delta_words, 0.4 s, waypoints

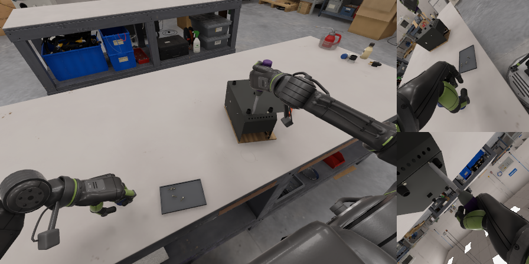R 236 321 592, 44 11 89, -88 28 40, 0, tips 35 64 103, 20 39 66, 6 37 67, -9 32 64, -23 34 64. L -218 514 206, 3 100 2, -85 4 -52, 6, tips 18 -32 106, 18 -62 108, 6 -43 74, -10 -40 66, -21 -39 60. Base. Head -26 46. Camera 607, 0 72 70, 100 0 0

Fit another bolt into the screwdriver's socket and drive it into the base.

R right 1 down 6 away 1 tipaway 0t500501499i501507490m499509490r498510487l500507481 L right 0 open 1t500500500i500501499m500500500r500500499l500500500 B500500500 E501500
